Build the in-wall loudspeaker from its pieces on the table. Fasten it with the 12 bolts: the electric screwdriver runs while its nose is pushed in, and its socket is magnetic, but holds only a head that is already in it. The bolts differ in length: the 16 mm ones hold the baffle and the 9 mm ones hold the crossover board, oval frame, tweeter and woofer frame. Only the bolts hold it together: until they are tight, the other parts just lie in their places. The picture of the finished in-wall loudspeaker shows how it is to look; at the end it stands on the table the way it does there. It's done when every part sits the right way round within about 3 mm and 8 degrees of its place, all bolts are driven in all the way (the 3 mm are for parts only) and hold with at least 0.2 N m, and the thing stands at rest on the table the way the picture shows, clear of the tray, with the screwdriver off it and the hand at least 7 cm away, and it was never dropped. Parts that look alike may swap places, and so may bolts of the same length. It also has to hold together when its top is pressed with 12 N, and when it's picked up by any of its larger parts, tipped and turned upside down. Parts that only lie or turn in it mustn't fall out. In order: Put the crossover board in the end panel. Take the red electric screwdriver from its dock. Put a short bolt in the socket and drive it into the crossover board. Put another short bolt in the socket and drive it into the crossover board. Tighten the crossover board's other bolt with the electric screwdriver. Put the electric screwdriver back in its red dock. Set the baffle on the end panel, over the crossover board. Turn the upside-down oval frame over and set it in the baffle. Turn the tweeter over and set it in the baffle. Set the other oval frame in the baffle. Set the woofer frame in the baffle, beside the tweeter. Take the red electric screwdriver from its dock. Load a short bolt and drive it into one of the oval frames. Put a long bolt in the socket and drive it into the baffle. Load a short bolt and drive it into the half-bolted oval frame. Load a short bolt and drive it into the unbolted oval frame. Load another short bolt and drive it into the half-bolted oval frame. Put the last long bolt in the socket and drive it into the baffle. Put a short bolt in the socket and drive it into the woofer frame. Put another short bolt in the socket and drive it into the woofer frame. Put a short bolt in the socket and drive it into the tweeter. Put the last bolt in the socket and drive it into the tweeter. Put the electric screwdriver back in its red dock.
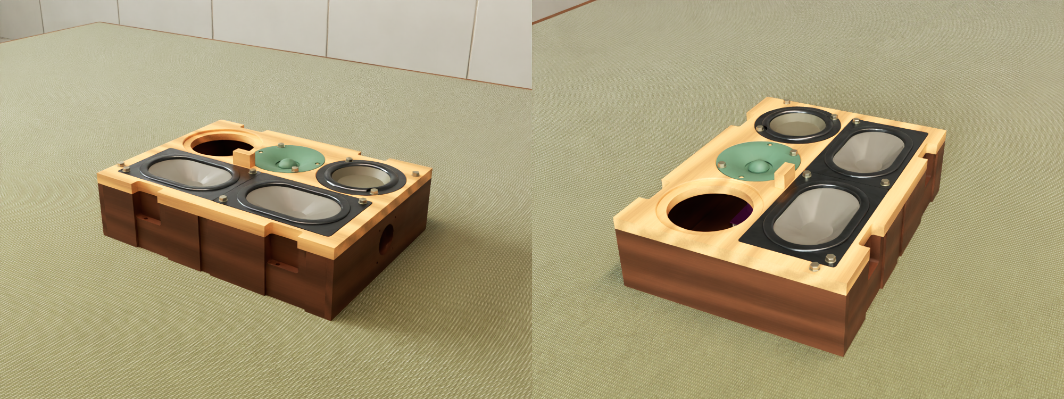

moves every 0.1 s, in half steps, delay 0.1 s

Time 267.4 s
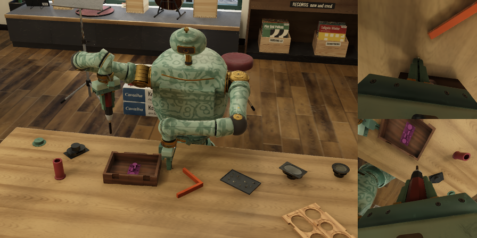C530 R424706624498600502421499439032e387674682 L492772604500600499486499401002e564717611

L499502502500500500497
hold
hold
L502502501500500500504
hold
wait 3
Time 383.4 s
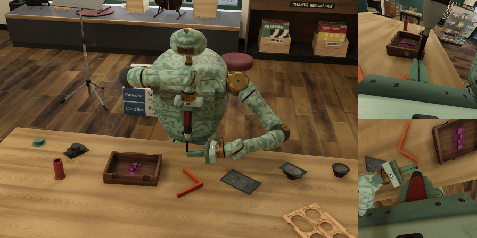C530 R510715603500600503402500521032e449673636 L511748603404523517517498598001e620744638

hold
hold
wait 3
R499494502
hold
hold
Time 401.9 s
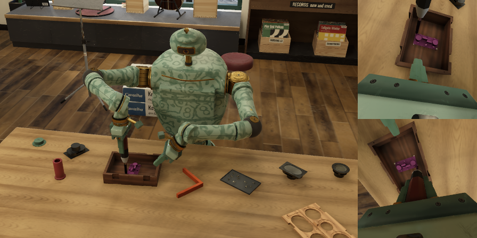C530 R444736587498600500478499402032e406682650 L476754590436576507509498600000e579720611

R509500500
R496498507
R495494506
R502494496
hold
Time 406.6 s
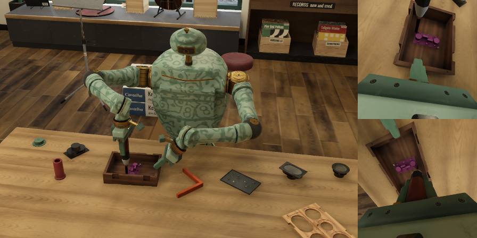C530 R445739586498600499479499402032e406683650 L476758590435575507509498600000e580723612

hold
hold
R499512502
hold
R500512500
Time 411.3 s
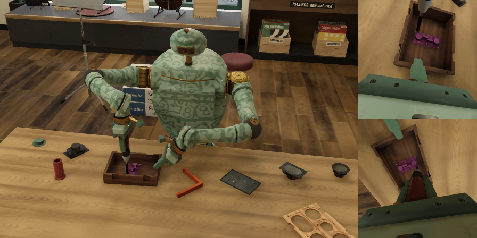C530 R446733588498600500479499402032e406680651 L476758590435575508509498600000e580722612

R534490560
R538492567
R536498566
R530504556
R522510540
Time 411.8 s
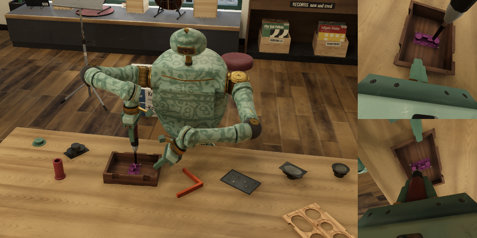C530 R455732604498600499479499402032e402679656 L476758590435575508509498600000e580722612

R515512523
R508512511
R503510504
R500506500
hold
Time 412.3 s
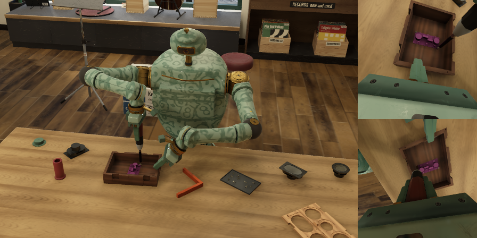C530 R458735608498600500479499402032e401681655 L476758590435575508509498600000e580722612

hold
hold
hold
hold
hold
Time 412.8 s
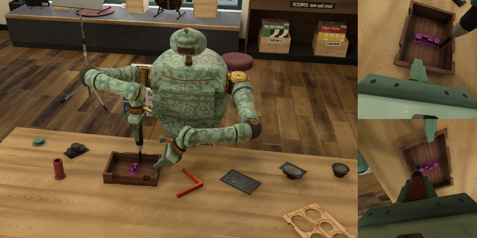C530 R458735608498600500479499402032e401681655 L476758590435575508509498600000e580722612

hold
hold
hold
hold
hold
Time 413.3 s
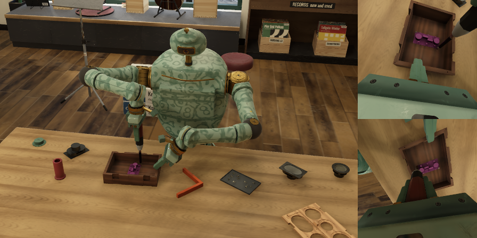C530 R458735608498600500479499402032e401681655 L476758590435575508509498600000e580722612

hold
hold
hold
hold
hold
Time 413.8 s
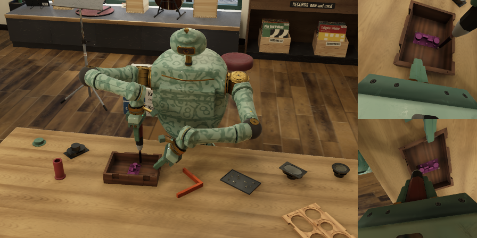C530 R458735608498600500479499402032e401681655 L476758590435575508509498600000e580722612

hold
hold
hold
hold
hold
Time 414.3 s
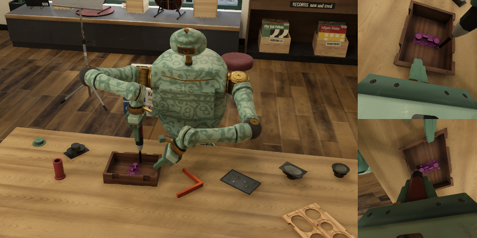C530 R458735608498600500479499402032e401681655 L476758590435575508509498600000e580722612

hold
hold
hold
hold
hold
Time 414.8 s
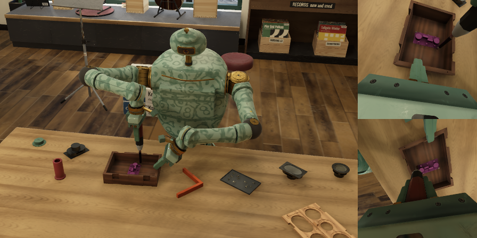C530 R458735608498600500479499402032e401681655 L476758590435575508509498600000e580722612

hold
R500500500
R498504499
R496508500
R497508501
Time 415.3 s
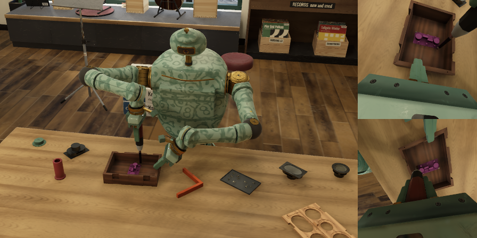C530 R458736608498600500479499402032e401681655 L476758590435575508509498600000e580722612

R498506499
R496502500
hold
R503502499
R508502497
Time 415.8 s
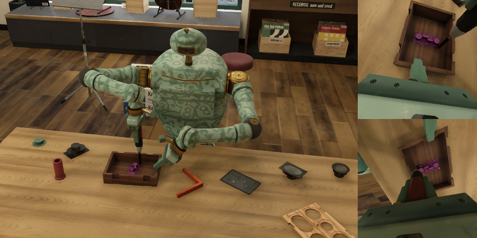C530 R457737608499600500479499402032e400682656 L476758590435575508509498600000e580723612

R504502502
R495500504
R498500499
R503500495
R504502497
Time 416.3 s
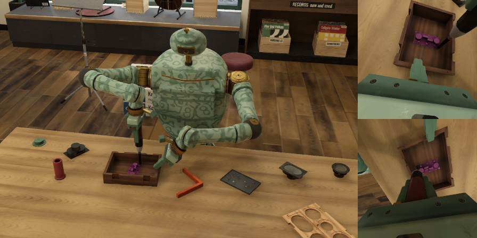C530 R457737608499600499479499402032e400682656 L476758590435575508509498600000e580723612

R500502504
hold
R499498502
hold
hold
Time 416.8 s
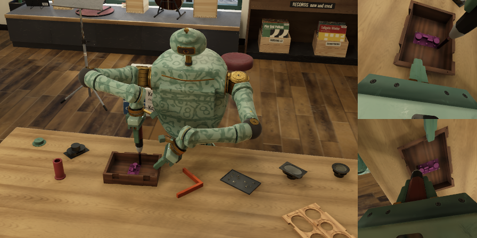C530 R457738608498600499479499402032e401682655 L476758590435575508509498600000e580723612

hold
hold
R499504502
R499510502
R500514500
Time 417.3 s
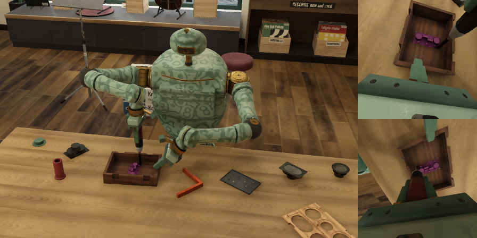C530 R457738608498600499479499402032e401682655 L476758590435575508509498600000e580722612

R500514500
hold
hold
R500512500
hold
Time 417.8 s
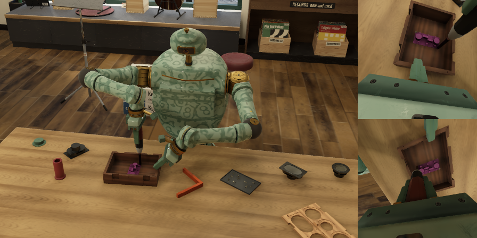C530 R457739608498600499479499402032e401683655 L476758590435575507509498600000e580723612

hold
hold
R500512500
hold
hold
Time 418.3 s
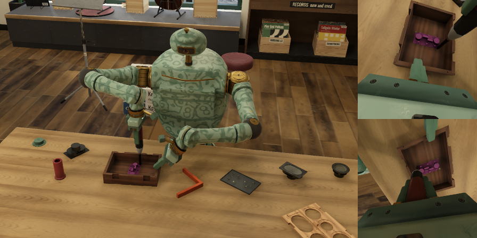C530 R457739608498600499479499402032e401683655 L476758590435575507509498600000e580723612

R500512500
hold
hold
hold
hold
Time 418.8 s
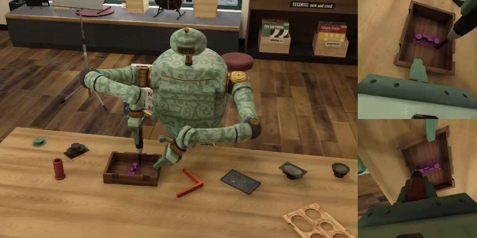C530 R457739608498600499479499402032e401683655 L476758590435575507509498600000e580723612

hold
hold
hold
hold
hold
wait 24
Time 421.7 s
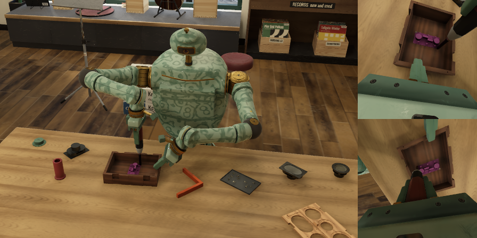C530 R457739608498600499479499402032e401683655 L476758590435575507509498600000e580723612

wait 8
R500502500
R500490500
R500468500
R500444500 L500508500
R500422500
R503418499
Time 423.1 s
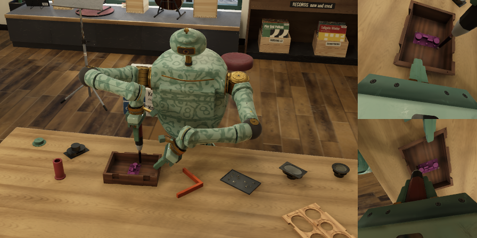C530 R457733608498600500479499402032e401680656 L476758590435575508509498600000e580723612

R503432499 L500506500
R502450501 L501502498
R501472503 L504494500499500497500
L511482501
L528472503499500493500
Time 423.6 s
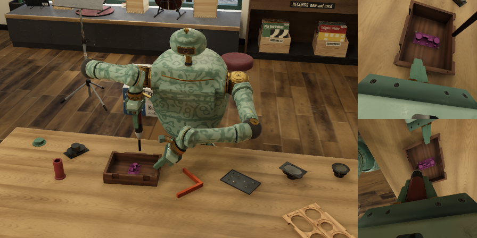C530 R458718608498600500479499402032e404672658 L477757590435576507509498600000e580721611

L550472508499500488500
L573474511499500484500
L591474511498500481500
L602474512498500477500
L605474514498500477500
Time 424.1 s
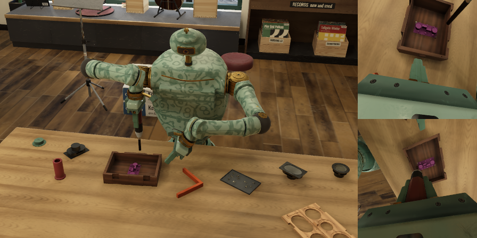C530 R458718608498600500479499402032e404672658 L491751591444582506508498600000e590714612

L604476513498500477500
L603478515498500477500
L603478515500500478500
L603476515500502478500
L603476515499502475500
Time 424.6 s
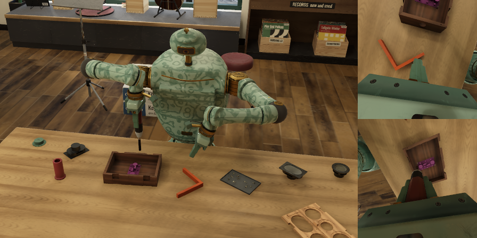C530 R458718608498600500479499402032e404672658 L517745595460592504507499600000e607703617

L603474515499500475500
L603474515498500477500
L605474514498500477500
L606474512498500477500
L605472511498500477500
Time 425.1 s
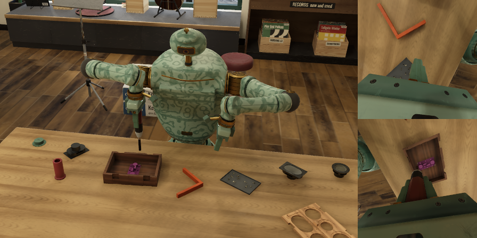C530 R458718608498600500479499402032e404672657 L544739598479598503507499600000e621695626

L600472511500500478500
L595476513500500478500
L575482512500500482500
L550488508499500488500
L525492504499500493500
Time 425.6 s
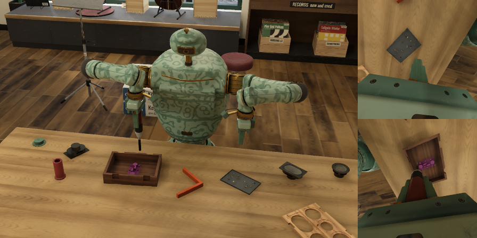C530 R458718608498600500479499402032e404672657 L568733600497600502507499600000e631689637

hold
hold
hold
hold
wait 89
B500497500
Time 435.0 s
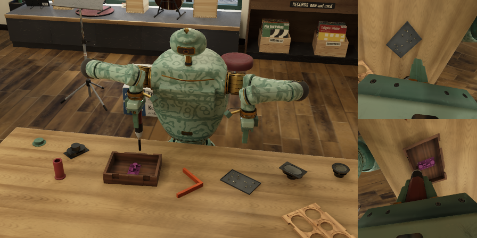C530 R458718608498600500479499402032e404672657 L571732601500600501507499600000e632689638

B499487500
L499498502 B499472500
B498459499
B498449499
B497443499
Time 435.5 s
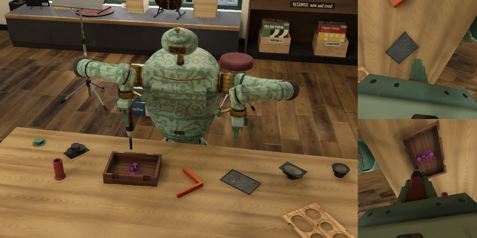C530 R445718611498600500478499402032e394672660 L558732603500600501507499600000e622689640

B497441499
R499496502 B497444499
B498452499
B499462499
B499476500
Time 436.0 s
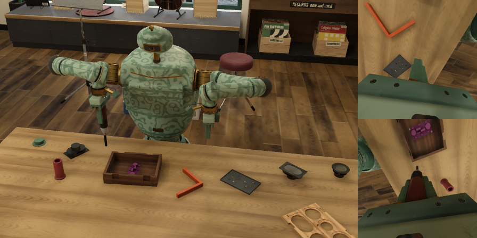C530 R417718617498600500478499402032e366672666 L530732609500600501507499600000e594689645

hold
hold
hold
hold
hold
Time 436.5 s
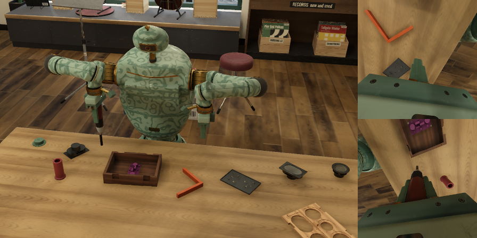C530 R414718617498600500478499402032e360672667 L527732610500600501507499600000e588689647

hold
hold
hold
hold
hold
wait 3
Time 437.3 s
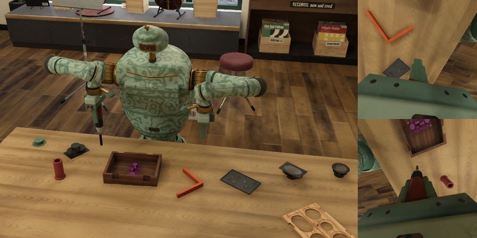C530 R414718618498600500478499402032e360672667 L527732610500600501507499600000e588689647

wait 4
R501494503
R499490502
R495488497
R484486492
R462486478
R440486467
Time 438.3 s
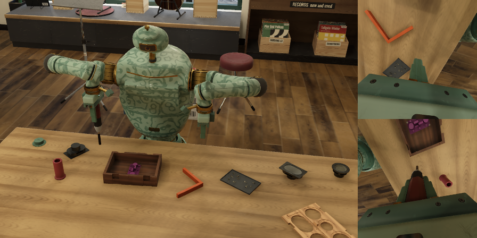C530 R411716616498600500478500402032e360671668 L527732610500600501507499600000e588689647

R423490458
R416492453
R412492448
R411492445
R408492446
